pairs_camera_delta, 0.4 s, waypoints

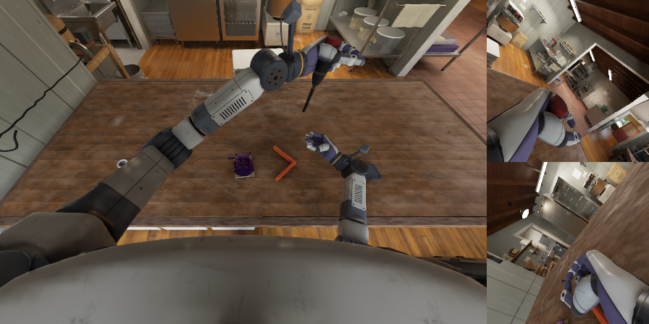R 254 -94 676, -98 -18 -2, 14 -80 59, 0, tips 18 38 106, 19 51 108, 6 43 71, -10 41 63, -21 40 56. L 274 -263 396, 96 23 -12, -26 82 -51, 11, tips 16 -14 127, 20 -36 118, 6 -43 77, -10 -39 76, -22 -36 74. Base. Head 0 58. Camera 656, 0 -53 -85

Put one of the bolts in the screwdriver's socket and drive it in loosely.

R: position x=-47 y=-13 z=-9 rotation rx=+5.6 ry=-10.3 rz=-1.9 thumb thumb_x=+0 thumb_y=+1 thumb_z=+0 index index_x=+0 index_y=-1 index_z=+0 middle middle_x=+0 middle_y=+0 middle_z=+0 ring ring_x=+0 ring_y=+0 ring_z=+0 little little_x=+0 little_y=+0 little_z=+0 | L: position x=+0 y=+0 z=-1 rotation rx=+0.1 ry=-0.3 rz=+0.2 grip=-11 thumb thumb_x=+1 thumb_y=-4 thumb_z=+1 index index_x=+0 index_y=+0 index_z=+0 middle middle_x=+0 middle_y=-1 middle_z=-4 ring ring_x=+0 ring_y=-2 ring_z=-10 little little_x=+1 little_y=-3 little_z=-15 | base forward=+0 left=+0 turn_left=+0.0 | head pan=+0.1 tilt=+0.0
